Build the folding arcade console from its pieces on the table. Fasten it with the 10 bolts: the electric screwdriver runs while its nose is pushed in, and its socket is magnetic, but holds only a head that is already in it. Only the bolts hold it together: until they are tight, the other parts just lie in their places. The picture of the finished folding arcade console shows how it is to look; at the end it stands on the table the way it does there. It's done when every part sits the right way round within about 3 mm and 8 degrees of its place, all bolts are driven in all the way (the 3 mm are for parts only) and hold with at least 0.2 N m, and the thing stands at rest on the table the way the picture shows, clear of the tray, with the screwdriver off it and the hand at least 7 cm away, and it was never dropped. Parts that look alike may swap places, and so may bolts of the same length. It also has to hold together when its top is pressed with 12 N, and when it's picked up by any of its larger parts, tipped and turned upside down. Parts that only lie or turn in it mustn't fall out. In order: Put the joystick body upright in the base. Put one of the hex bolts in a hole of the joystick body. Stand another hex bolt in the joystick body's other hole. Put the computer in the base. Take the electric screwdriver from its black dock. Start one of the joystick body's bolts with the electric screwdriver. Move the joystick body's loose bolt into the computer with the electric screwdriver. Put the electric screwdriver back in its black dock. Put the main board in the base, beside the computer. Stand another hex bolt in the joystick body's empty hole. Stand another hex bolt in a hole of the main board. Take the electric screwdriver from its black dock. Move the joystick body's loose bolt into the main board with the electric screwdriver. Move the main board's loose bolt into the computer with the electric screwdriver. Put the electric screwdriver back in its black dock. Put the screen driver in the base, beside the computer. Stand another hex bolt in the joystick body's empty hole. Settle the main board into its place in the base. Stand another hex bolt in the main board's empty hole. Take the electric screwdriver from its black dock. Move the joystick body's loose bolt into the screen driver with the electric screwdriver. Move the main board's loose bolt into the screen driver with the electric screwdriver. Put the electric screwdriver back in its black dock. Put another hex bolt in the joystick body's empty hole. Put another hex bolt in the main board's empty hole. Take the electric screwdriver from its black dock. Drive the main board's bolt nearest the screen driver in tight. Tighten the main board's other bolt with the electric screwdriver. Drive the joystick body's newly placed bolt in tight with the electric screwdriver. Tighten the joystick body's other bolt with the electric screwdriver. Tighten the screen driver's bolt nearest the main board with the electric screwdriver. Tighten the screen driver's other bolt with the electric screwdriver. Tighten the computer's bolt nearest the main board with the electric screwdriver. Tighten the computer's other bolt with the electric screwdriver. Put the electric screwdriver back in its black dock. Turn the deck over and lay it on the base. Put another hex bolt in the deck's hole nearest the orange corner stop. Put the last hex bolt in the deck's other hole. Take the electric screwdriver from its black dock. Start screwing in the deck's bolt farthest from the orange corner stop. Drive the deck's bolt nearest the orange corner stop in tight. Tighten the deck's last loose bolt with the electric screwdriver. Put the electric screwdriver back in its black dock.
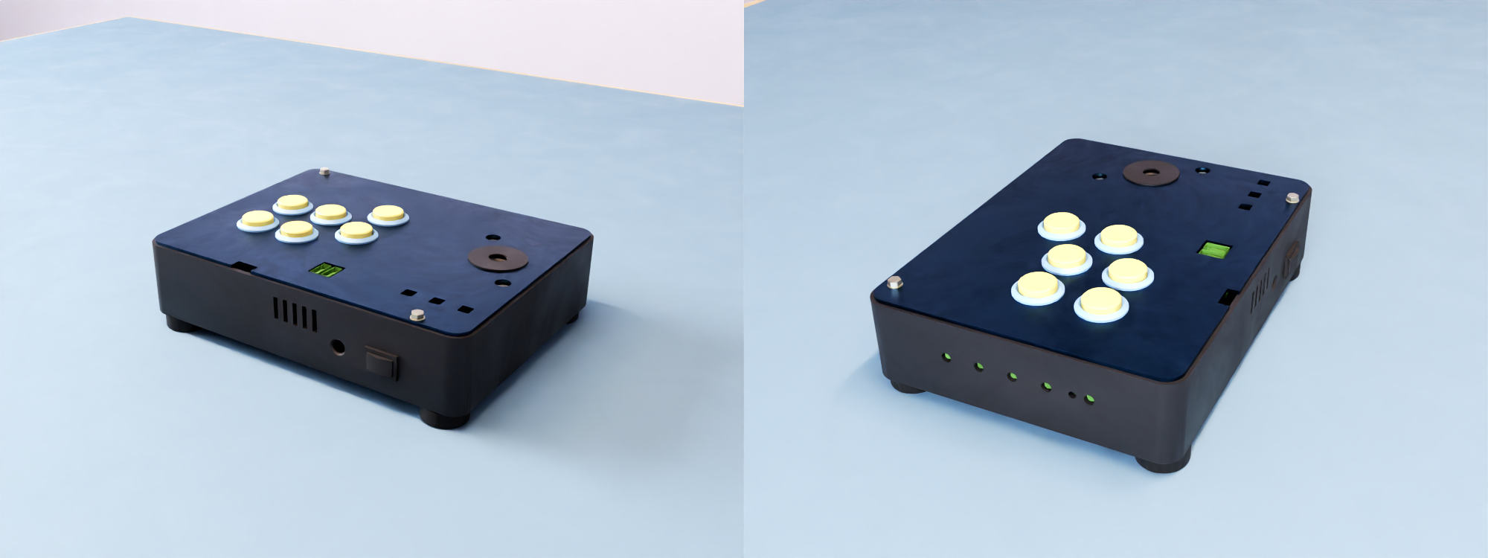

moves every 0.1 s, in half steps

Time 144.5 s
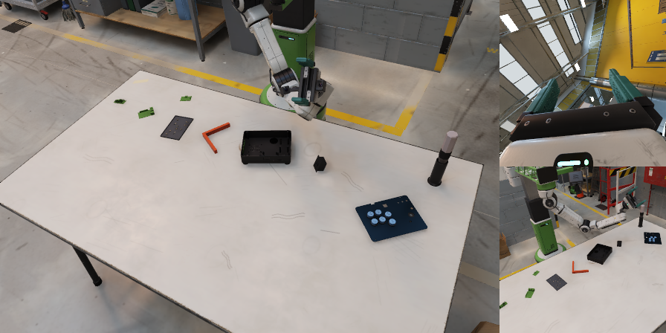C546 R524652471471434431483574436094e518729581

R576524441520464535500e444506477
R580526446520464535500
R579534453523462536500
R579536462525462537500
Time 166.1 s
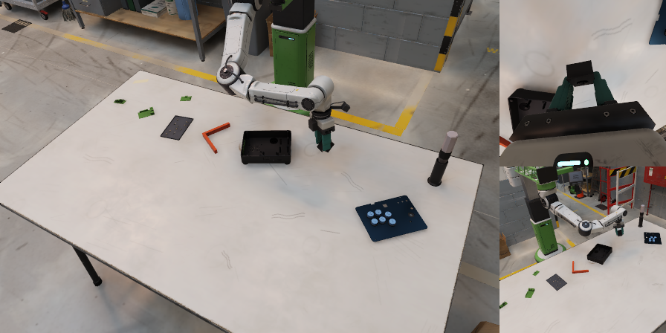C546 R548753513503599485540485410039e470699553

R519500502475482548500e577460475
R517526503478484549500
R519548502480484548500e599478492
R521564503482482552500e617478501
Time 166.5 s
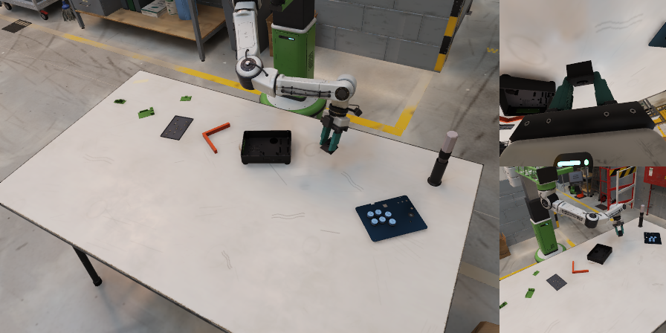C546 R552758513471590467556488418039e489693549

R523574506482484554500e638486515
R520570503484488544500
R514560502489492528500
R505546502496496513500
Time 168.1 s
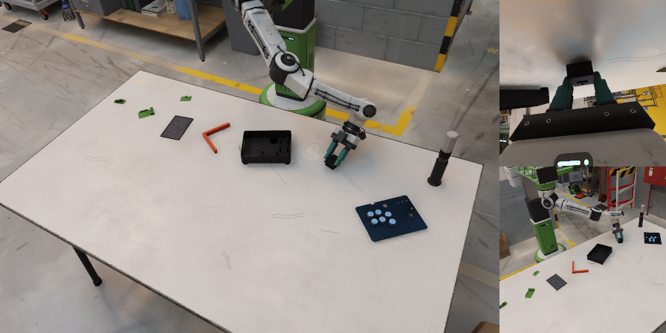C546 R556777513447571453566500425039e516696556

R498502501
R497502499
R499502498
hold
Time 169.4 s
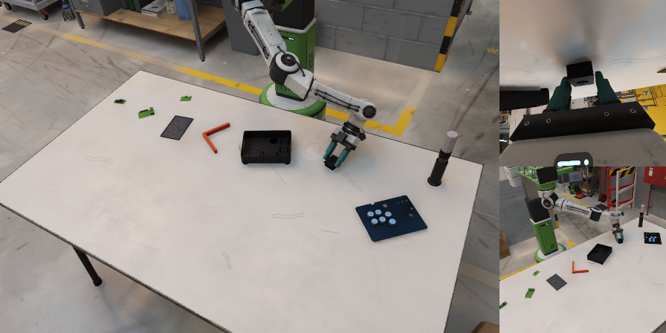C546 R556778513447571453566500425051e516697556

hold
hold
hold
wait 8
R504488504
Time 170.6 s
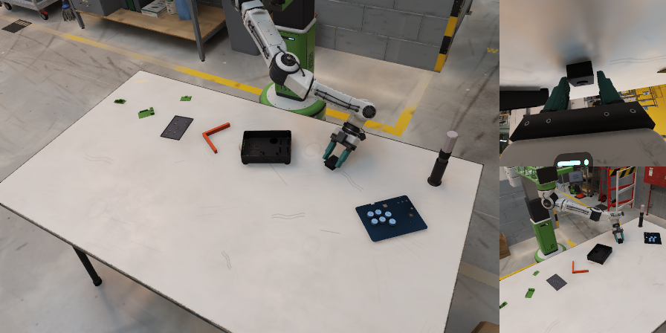C546 R556778513447571453566500425052e516696556

R512472510502498499500
R513448513512490501500
R512428514524480503522
R508420507533468503500
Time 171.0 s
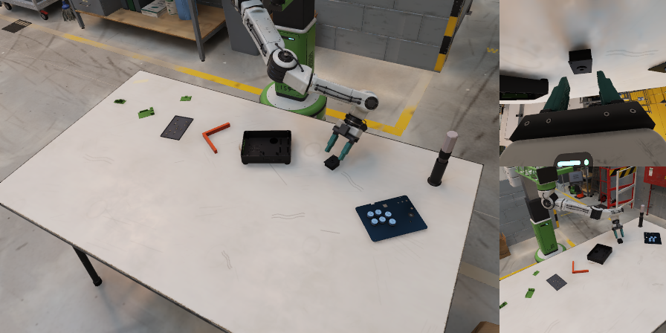C546 R559768516450574456572507431052e513690553

R505424502541460502500
R502428499543456501500
R500432500540456500500
R497442499538456499500
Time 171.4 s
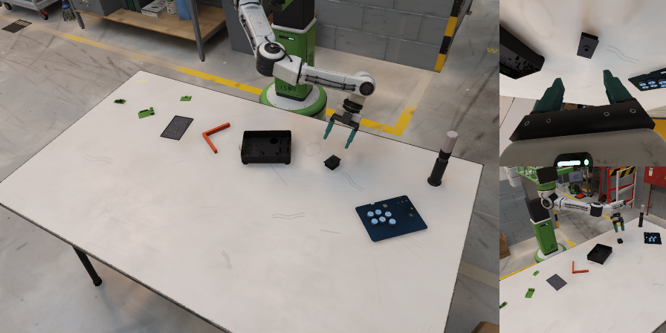C546 R559753516462586466589524461074e503679547

R499452498533458499500
R498468496529458496500
R497484499529458494500
R497500499528458493500e465510498
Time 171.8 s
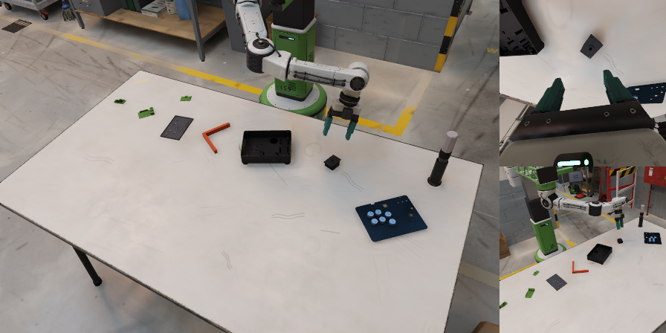C546 R559745515474593476596526497074e495675545

R500512500528456493500
R497528499525456492500
R496540497521454489500
R497552499522452486500
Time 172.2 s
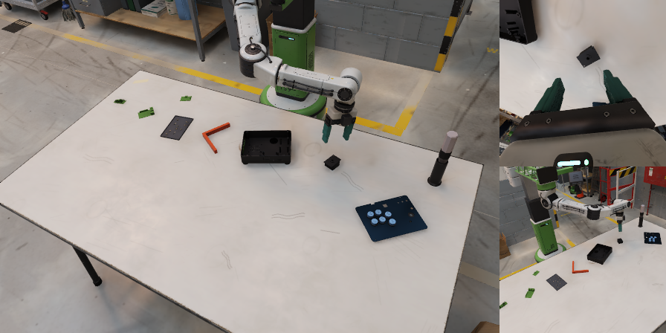C546 R559751515486598487593517533074e489679545

R497560499522450486500
R498560501518456486500
R498552501513464487500
R497538499507478492500
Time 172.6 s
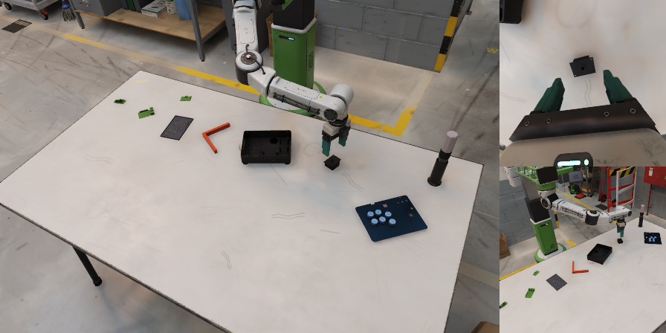C546 R558763515498600499578502563074e485688547

R497526499503490496500
R498514501
hold
R500500500500500500500
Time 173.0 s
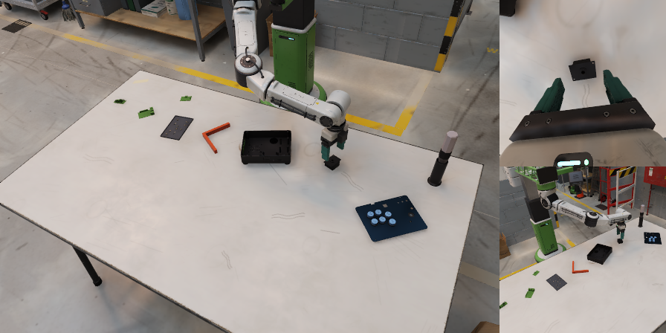C546 R558767515500600500575500566074e484690548

hold
R501498502
hold
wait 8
R500504500500500500492
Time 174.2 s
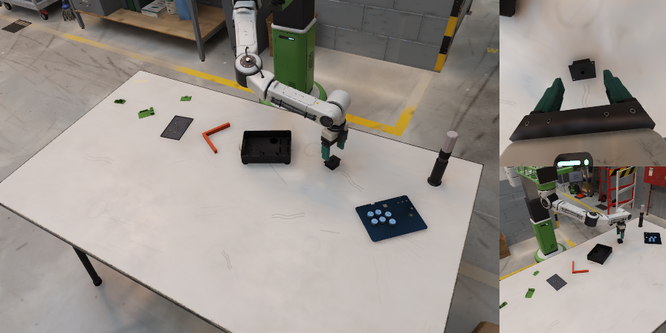C546 R558767515500600500575500566074e484690548

R499516498
R499528498
R500540500
R501542502
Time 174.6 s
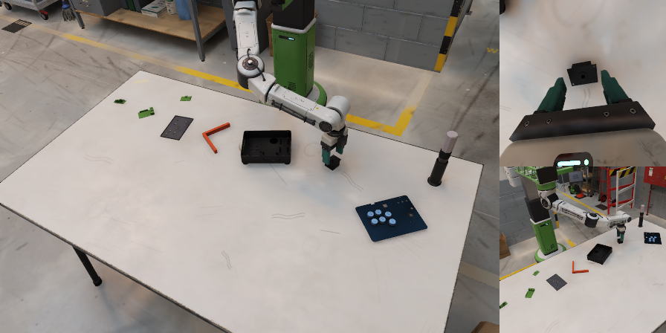C546 R558774515500600500575500566066e486693549

R500532500
R500520500
R500510500
hold
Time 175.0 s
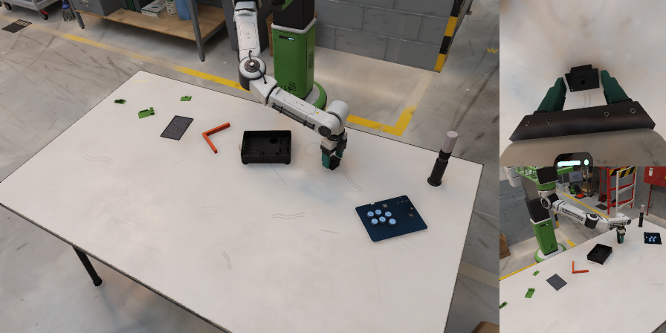C546 R558777515500600500575500566066e487695550

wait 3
R500498500500500500494
hold
hold
R500500500500500500494
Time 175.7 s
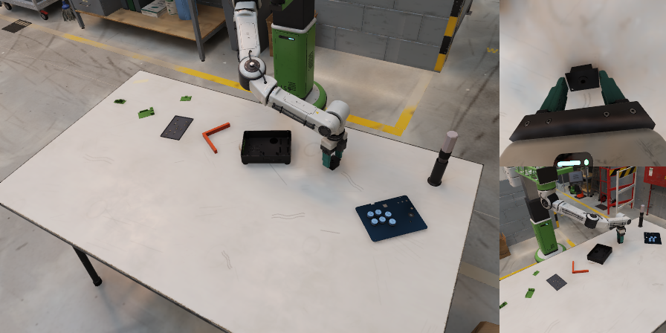C546 R558777515500600500575500566058e487695550

R500500500500500500494
R500500500500500500494
hold
hold
R501500502500500500494
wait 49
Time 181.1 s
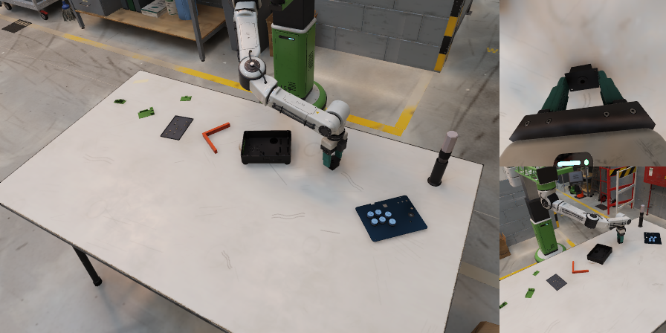C546 R558777515500600500575500566056e487695550

R498488501500502500500
R499470503500504500500
R496452502500520500500e484486495
R492442502500542500500
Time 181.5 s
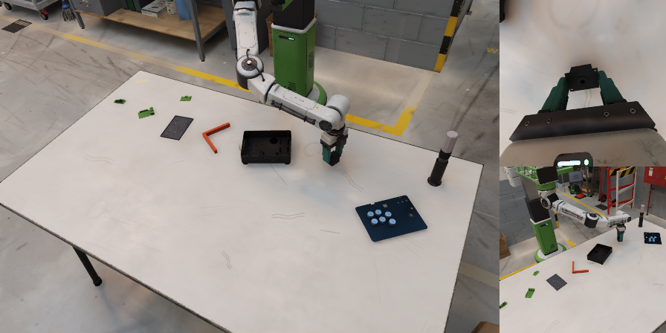C546 R557770515500600500582500558056e485693549

R487444502500558500500
R488454506500562500500
R487464509500564500500
R488466508500566500500
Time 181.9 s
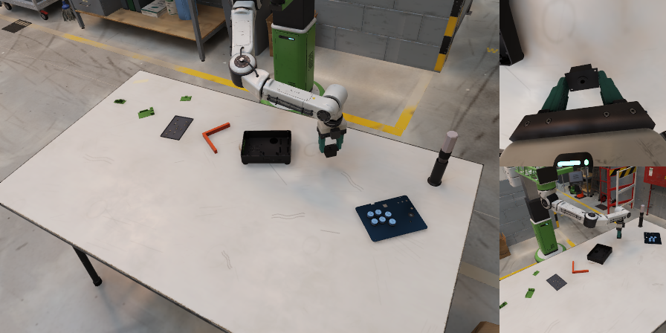C546 R555761516500600499599500515056e480690548

R488466506500566500500
R488468508500566500500
R487468509502566499500
R486468507502566499500e481502503
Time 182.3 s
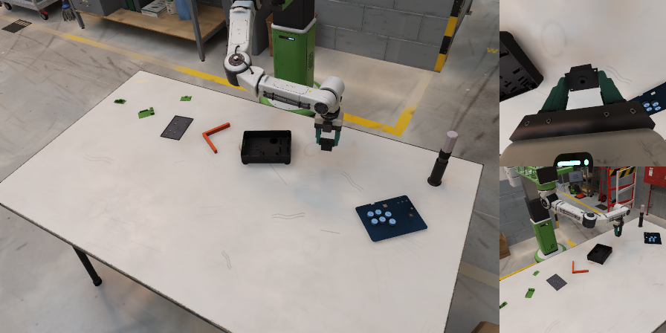C546 R552754518500600500594500466056e476688548

R488468506500564500500
R489470510500564500500
R488470508500566500500
R486470507500566500500
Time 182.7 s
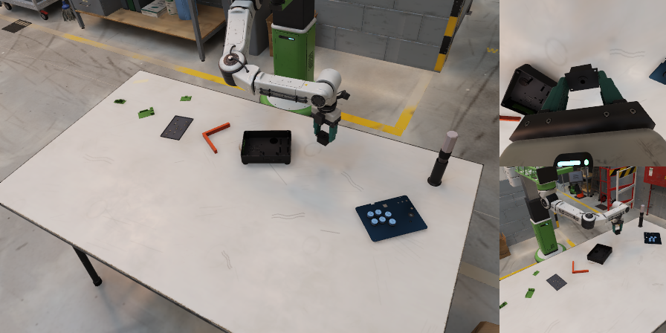C546 R549747520500600500567500426056e472687548

R486470507500566500500
R485470510500566500500
R485472510500564500500e486504503
R483476511500564500500
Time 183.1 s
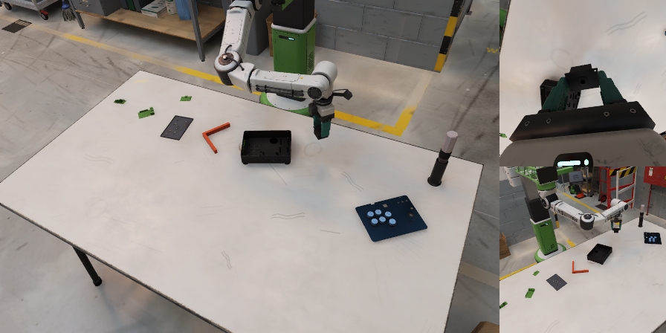C546 R546741522500600500525499403056e468687548

R481480512500566500500
R480480513501566502500
R478484514501566502500
R476486514500564500500
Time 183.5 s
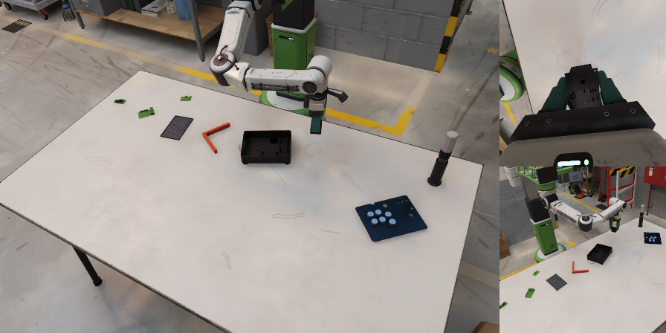C546 R541738524500600500476500403056e464688549

R474490515500564500500e472500507
R471492514500566500500e468494507
R471496517500566500500
R471498517500566500500e468492507
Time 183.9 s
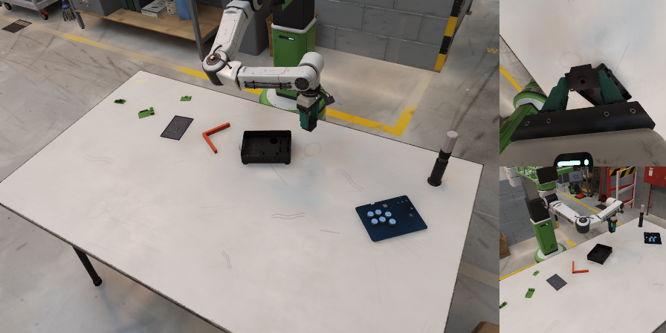C546 R535737528500600500434500425056e458688551

R472500516500566500500e468488507
R471502514500566500500
R471506514502564499500
R474508515502564499500e473512514
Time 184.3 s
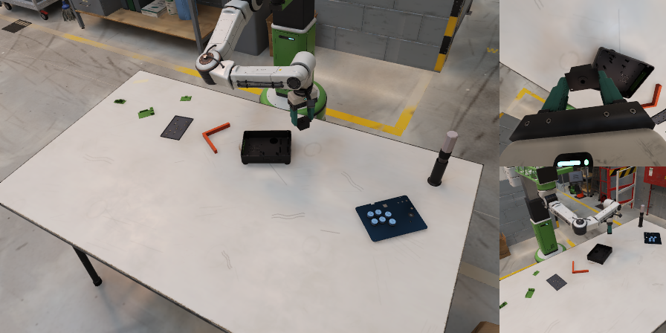C546 R529737531500600500406500465056e451688554

R474510515500566500500e473494509
R476514514501566502500
R478516514500564500500
R480518514500564500500
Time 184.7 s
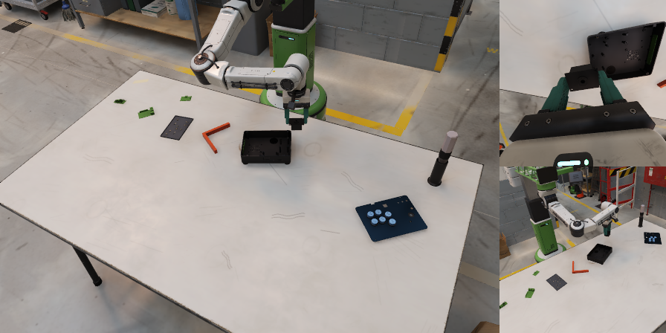C546 R524741534500600500401500513056e446690557

R481520512500566500500
R479524508500566500500
R480526510500564500500
R483528511500564500500
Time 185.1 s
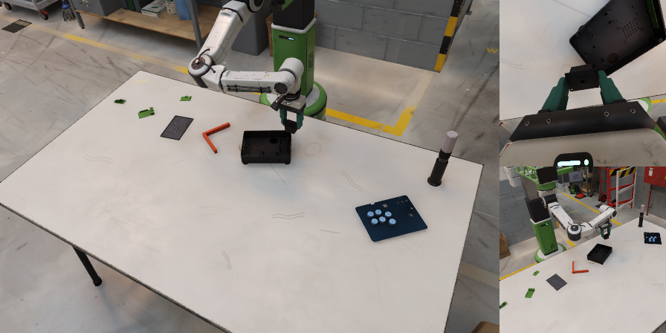C546 R520746536500600500418500558056e442696561

R485528510500566500500e485510514
R482528509501566502500
R482528509500566500500
R483530511500564500500
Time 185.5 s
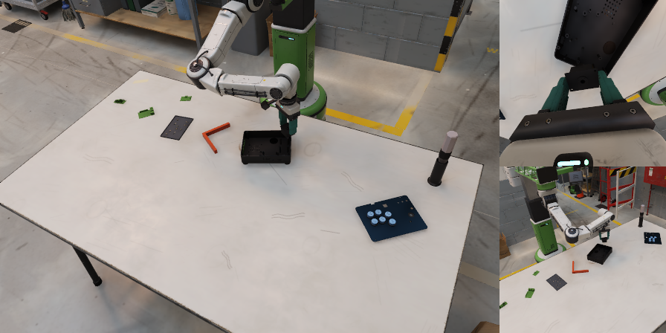C546 R516753538500600500455500590056e439700565

R485526510500562500500
R487524509500560500500
R488524508500554500500
R488524508500544500500
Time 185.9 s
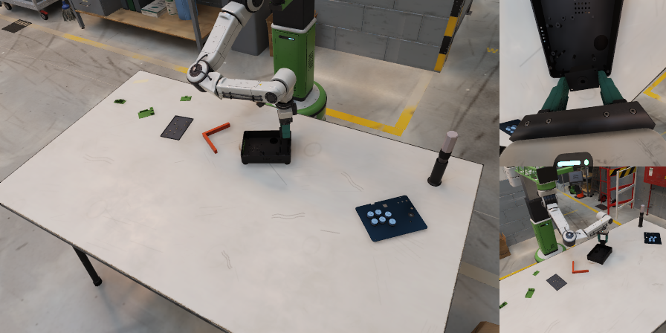C546 R514758540500600500496500600056e438708570

R492524506500530500500
R497522504500516500500
R498514501
R498504501500502500500
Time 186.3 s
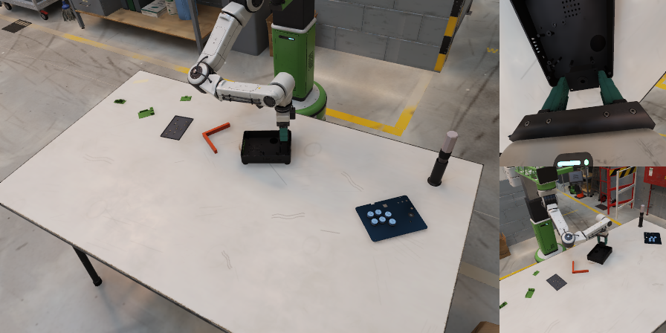C546 R513762540500600500507500600056e437711573

R500500500
hold
hold
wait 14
R500502500506500499500
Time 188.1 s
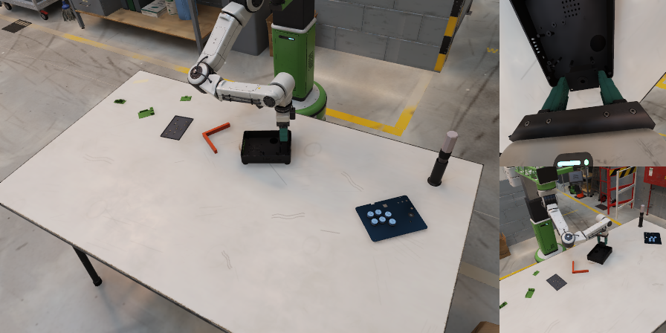C546 R513762540500600500507500600056e437711573

R500508500515500499500
R500512500517500498500
R497514499513498498500
R497512499506498499500
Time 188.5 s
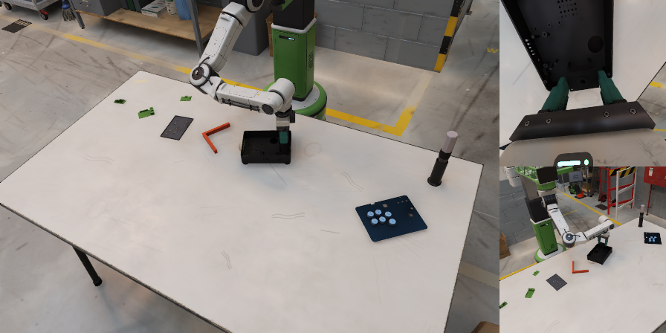C546 R513765540501599510507490599056e439712573

R499510498
R501504497
R501500497
R501500497
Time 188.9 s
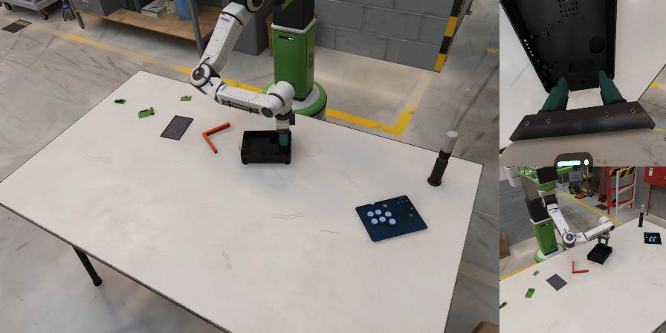C546 R513766540501599511506489599056e439713573

R500500500498500501500
R500500500496500500500
R500500500
R500502500497500499500
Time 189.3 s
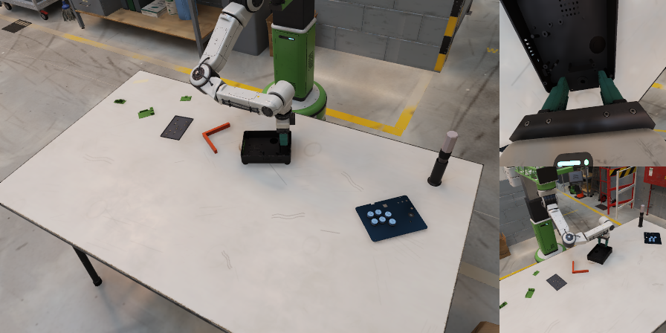C546 R513766540501600510506490599056e439713573

R500502500496500502500
hold
R500500500496500500500
hold
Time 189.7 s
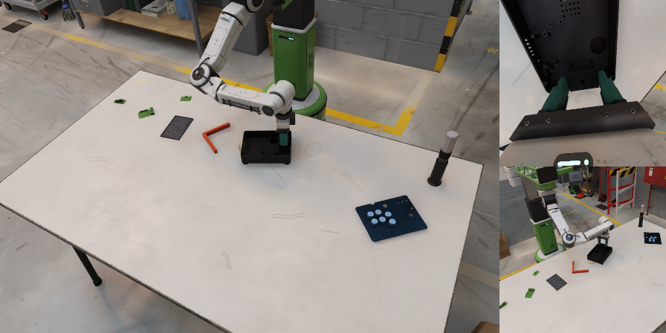C546 R513767540501600507506493600056e439713573

R500500500497500499500
R500500500498500501500
R500500500496500500500
hold
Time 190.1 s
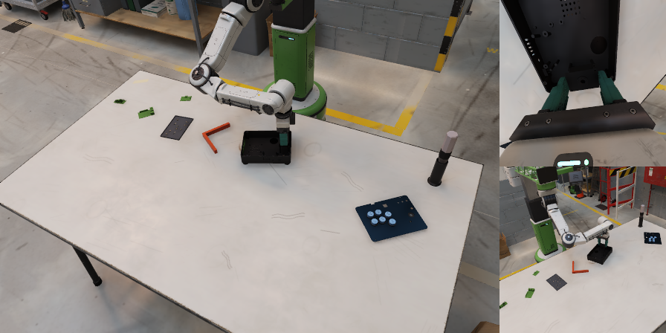C546 R513767540501600505506495600056e438713574

R500500500
hold
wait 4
R501500502498500501500
R500502504496500500500
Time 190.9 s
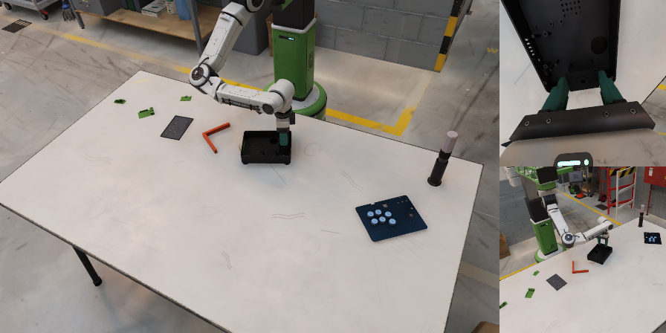C546 R513767540501600504506496600056e438713574

R500502504494500501500
R499506503494502501500
R502512504
R502516504497500499500
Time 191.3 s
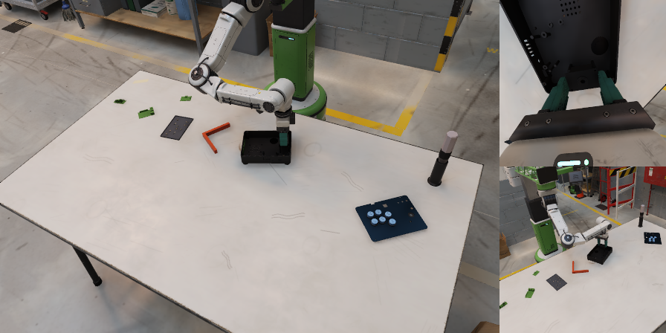C546 R513769540500600500507500600056e437714575

R501516502
R499510503
R499506503
hold
